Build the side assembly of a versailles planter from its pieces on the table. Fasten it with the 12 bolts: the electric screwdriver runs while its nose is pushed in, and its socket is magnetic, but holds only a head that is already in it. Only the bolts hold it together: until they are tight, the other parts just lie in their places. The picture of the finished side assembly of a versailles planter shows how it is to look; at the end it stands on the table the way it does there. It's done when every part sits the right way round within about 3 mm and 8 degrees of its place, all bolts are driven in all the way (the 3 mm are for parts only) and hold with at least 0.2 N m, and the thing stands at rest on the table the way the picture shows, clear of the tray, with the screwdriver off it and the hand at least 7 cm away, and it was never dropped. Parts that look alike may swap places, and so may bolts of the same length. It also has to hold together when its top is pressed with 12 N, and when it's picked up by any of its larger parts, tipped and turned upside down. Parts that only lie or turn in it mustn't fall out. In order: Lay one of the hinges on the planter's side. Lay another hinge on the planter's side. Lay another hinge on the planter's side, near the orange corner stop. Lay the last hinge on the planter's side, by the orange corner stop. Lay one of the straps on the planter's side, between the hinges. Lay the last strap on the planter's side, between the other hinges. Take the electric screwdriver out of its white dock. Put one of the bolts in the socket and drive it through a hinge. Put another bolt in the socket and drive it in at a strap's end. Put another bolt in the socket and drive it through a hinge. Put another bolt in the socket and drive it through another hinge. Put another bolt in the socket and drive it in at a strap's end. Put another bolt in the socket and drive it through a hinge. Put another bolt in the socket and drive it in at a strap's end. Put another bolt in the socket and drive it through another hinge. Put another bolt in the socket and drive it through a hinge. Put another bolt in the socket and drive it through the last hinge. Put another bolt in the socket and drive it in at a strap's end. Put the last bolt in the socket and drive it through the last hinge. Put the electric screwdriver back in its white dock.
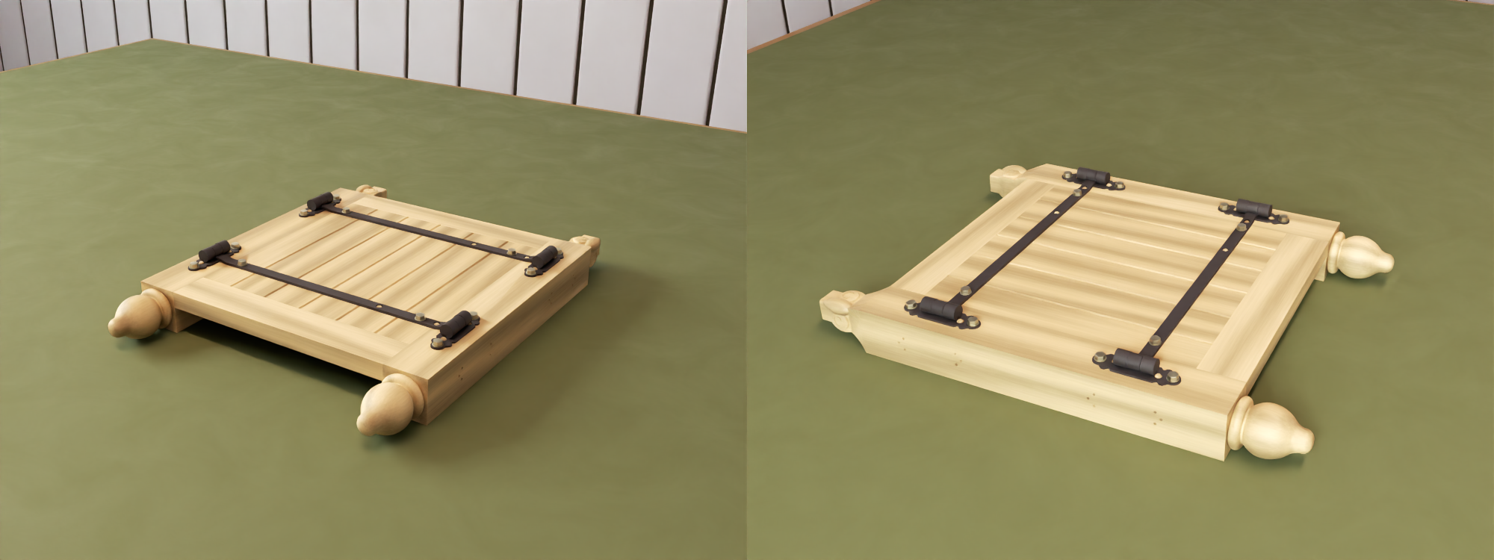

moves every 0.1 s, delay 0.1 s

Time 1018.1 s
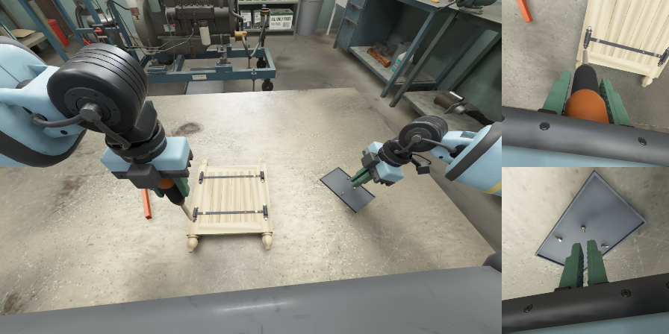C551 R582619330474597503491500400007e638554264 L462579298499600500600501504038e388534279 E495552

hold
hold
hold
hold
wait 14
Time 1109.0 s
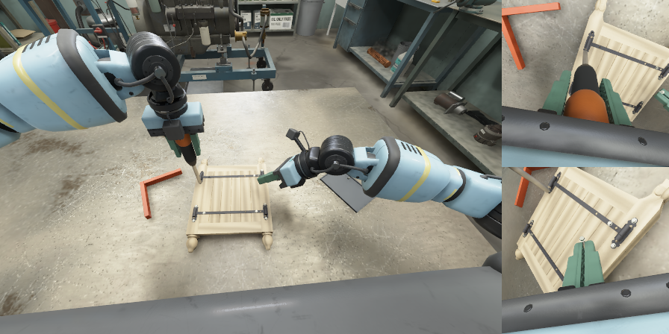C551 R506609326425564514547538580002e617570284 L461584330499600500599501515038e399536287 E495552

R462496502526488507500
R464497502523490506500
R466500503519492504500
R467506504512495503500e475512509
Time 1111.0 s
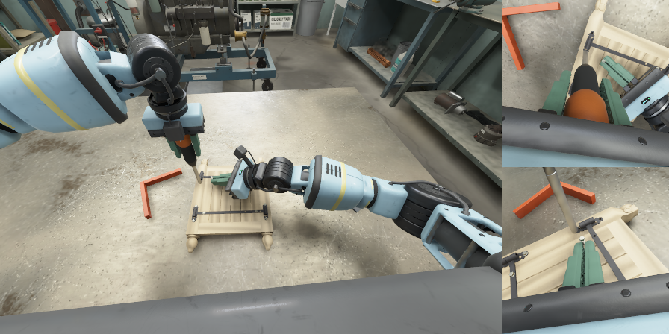C551 R472617330415547523526500597002e590584291 L461585330499600500599501515038e398537286 E495552

hold
hold
hold
hold
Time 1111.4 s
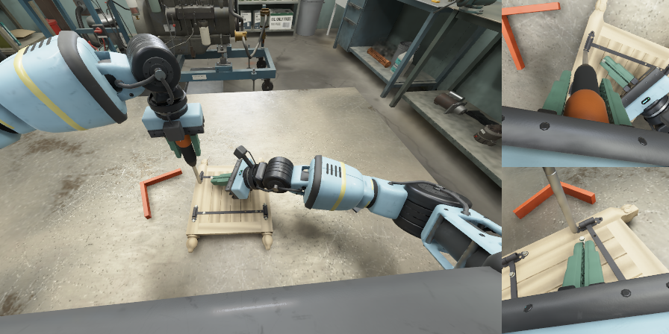C551 R472617330415547523526500597002e590584291 L461585330499600500599501515038e398537286 E495552

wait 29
L500505500
L500501500
L501495500
L501488500
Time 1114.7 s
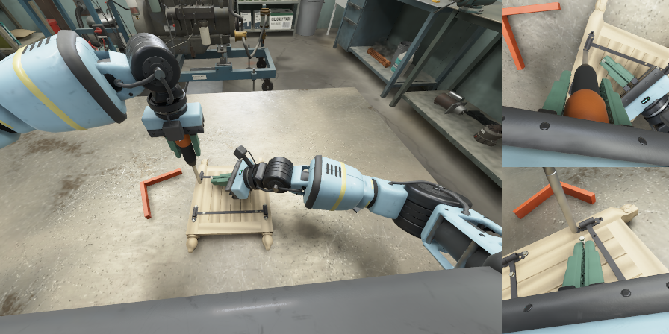C551 R472617330415547523526500597002e591584291 L461584330499600500599501515038e398536286 E495552

L505481499
L509478499
L515484499
L519489499
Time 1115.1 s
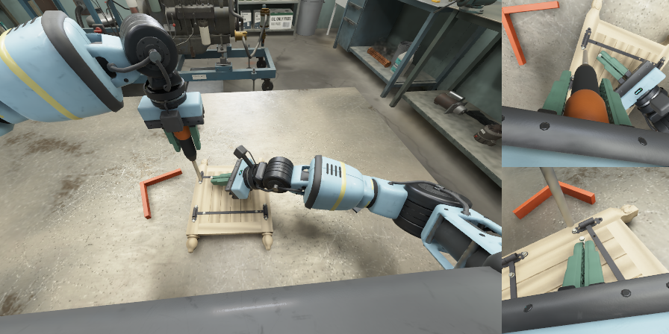C551 R472617330415547523526500597002e591584291 L463578330499600500599501515038e400533287 E495552

L518492499
L513494500
L507496500
L503498500
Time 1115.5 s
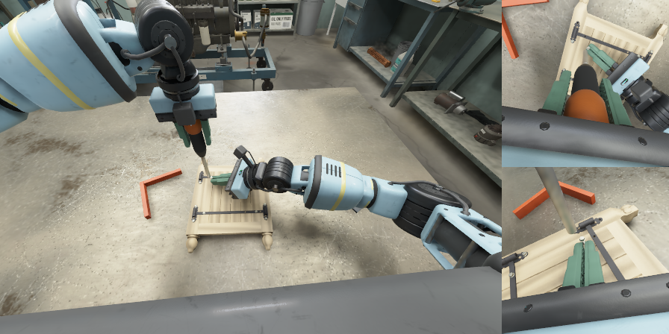C551 R472617330415547523526500597002e590584291 L470574329499600500599501515038e406531289 E495552

hold
hold
hold
hold
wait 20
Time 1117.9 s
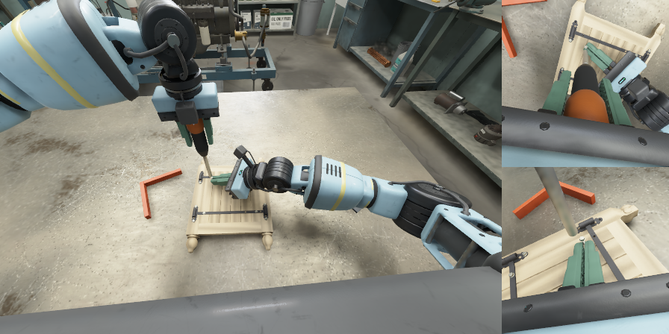C551 R472617330415547523526500597002e591584291 L471574329499600500599501515038e406531290 E495552

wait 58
L500499500500499500500
L500500501500495500500
L500501501500490500500
L500502502500484500500
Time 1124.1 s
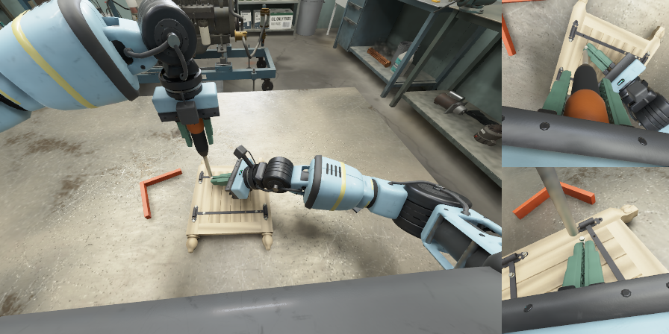C551 R472617330415547523526500597002e591584291 L471574330499600500598501520038e406531290 E495552

L500503502500478500500
L500504503500476500500
L500504503500477500500
L500504502500482500500
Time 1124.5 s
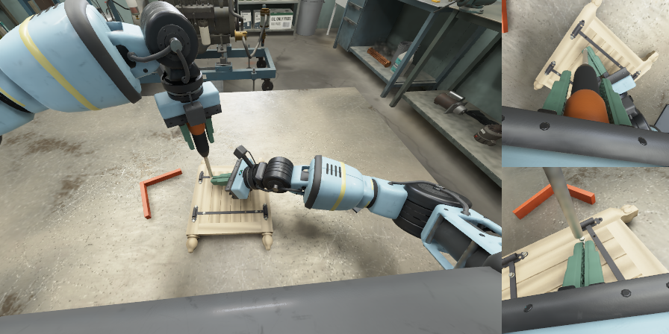C551 R472617330415547523526500597002e591584291 L471576331499600500586501550038e406532290 E495552

L499503502500488500500
L499502501500494500500
L499502501500499500500
L500501500500503500500
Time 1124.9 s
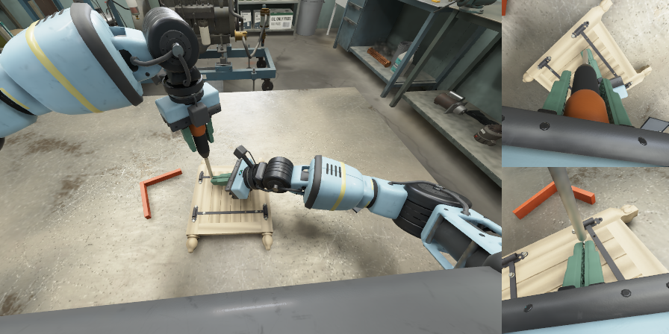C551 R472617330415547523526500597002e591584291 L471577331500600500577501563038e406532290 E495552

L500500500500505500500
L500501500500506500500
L500501500500506500500
L500501500500506500500
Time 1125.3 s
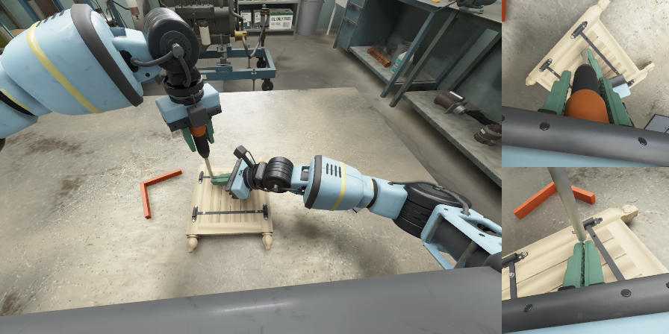C551 R472617330415547523526500597002e590584291 L471577331500600500582501557038e406533290 E495552

L500501500500507500500
L500501500500507500500
L500501500500506500500
L500501501500505500500
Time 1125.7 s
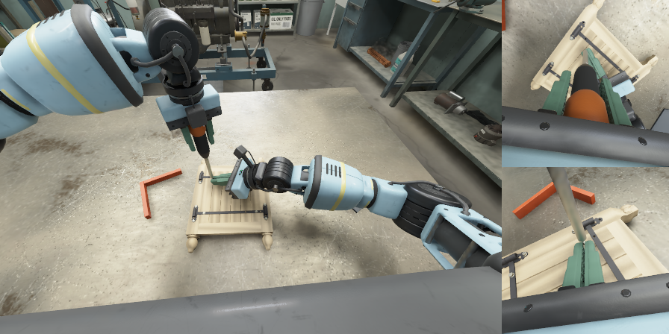C551 R472617330415547523526500597002e590584291 L471578331499600500587501549038e406533290 E495552

L500500501500504500500
L500501501500500500500
L500501500500496500500
L500501500500494500500e499497499
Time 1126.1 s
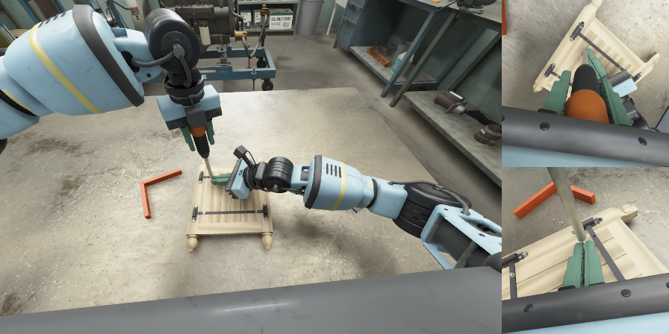C551 R472617330415547523526500597002e590584291 L471578331499600499588501547038e407533290 E495552

L500501500500494500500
L500501501500495500500
hold
hold
